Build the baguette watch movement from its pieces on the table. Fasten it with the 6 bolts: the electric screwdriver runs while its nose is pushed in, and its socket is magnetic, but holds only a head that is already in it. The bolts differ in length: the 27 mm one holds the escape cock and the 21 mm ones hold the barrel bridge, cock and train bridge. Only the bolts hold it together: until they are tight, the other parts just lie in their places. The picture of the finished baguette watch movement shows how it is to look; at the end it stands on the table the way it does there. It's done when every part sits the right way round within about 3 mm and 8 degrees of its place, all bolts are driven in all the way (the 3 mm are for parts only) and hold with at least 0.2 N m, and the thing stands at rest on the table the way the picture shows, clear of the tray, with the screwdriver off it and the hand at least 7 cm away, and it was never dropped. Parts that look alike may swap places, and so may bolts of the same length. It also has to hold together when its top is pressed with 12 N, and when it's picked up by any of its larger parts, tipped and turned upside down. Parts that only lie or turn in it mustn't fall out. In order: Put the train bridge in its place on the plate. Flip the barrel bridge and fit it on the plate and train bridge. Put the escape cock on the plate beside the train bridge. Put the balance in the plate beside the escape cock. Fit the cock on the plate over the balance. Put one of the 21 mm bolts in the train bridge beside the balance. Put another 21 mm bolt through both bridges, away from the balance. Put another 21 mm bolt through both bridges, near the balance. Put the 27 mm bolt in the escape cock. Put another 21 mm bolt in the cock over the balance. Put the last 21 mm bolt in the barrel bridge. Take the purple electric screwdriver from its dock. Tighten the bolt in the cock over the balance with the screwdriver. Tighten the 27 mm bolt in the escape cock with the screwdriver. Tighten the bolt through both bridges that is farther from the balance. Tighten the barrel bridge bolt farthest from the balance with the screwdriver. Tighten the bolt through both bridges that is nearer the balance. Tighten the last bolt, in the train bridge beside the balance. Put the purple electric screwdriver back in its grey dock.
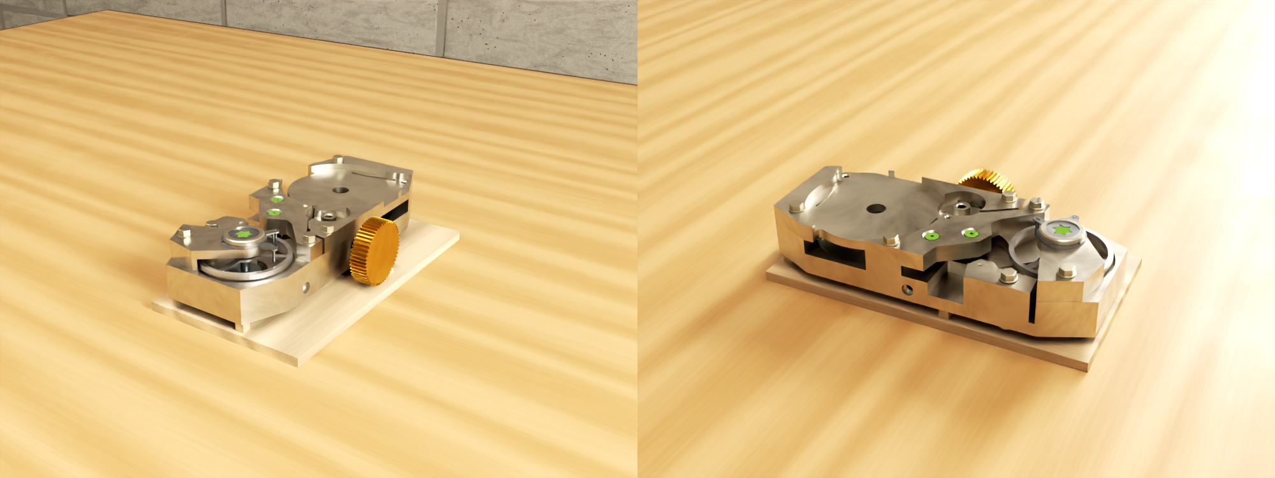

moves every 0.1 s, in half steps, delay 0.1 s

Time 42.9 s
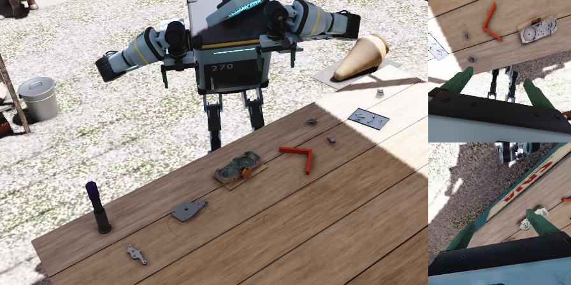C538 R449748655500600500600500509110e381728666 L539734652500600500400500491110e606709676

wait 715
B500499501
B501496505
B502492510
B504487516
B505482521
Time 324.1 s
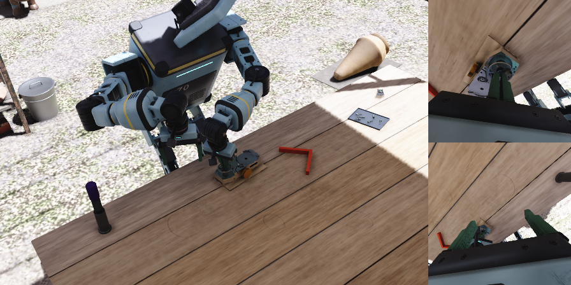C538 R453757554500600500400500493104e383721579 L486805600512596524412500547003e520746652

hold
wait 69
L500502500
L500510500
L502518501501500502500
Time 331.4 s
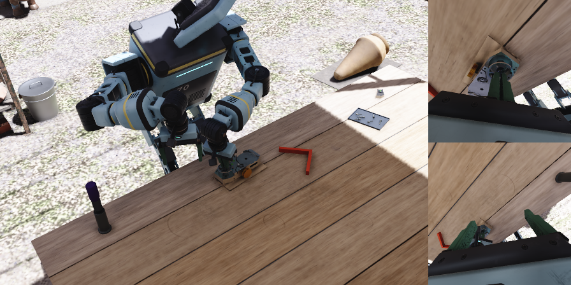C538 R453757554500600500400500493104e383721579 L486806600512596524412500547003e520747652

L502518501
L500516500
L499512502
L499508502
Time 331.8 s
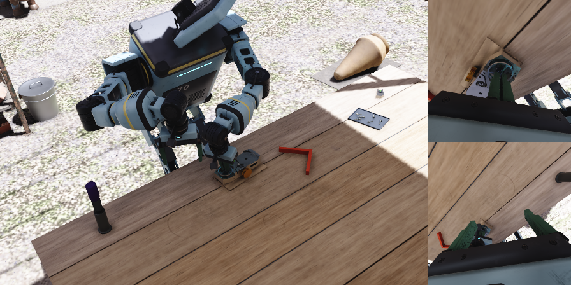C538 R453757554500600500400500493104e383722579 L486809600511596524412498547003e520749652

L502506501
hold
hold
hold
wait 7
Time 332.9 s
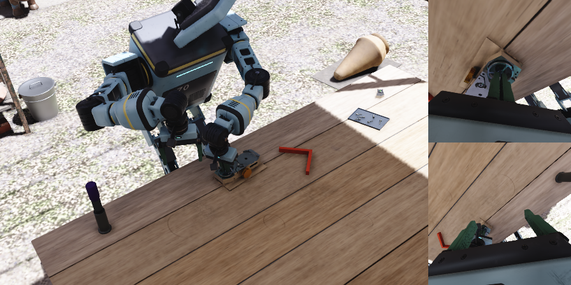C538 R453757554500600500400500493104e383721579 L486810600511596524412498547003e521750652

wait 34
L498502499
L499504498502500501500
hold
L500502500
hold
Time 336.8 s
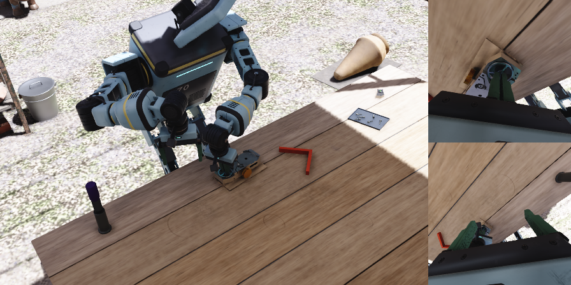C538 R453757554500600500400500493104e383721579 L486811600511596525412498547003e520750652

L500502500
hold
hold
L500502500
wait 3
L499504502
hold
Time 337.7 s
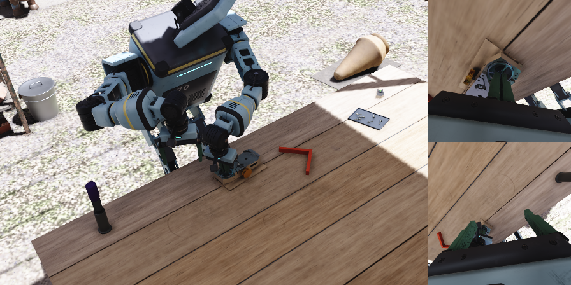C538 R453757554500600500400500493104e383721579 L486811600511596525412498547003e520750652

L500504500
hold
hold
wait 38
L500502500500500500515
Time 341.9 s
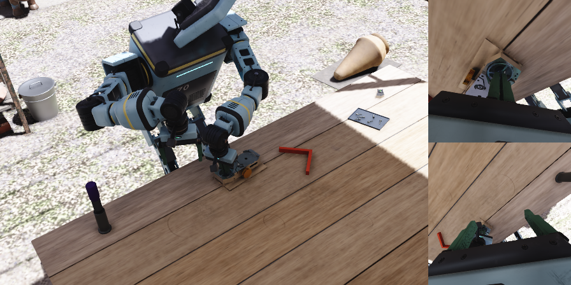C538 R453757554500600500400500493104e383721579 L486811600511596525412498547003e519750652

L500502500500500500512
hold
hold
hold
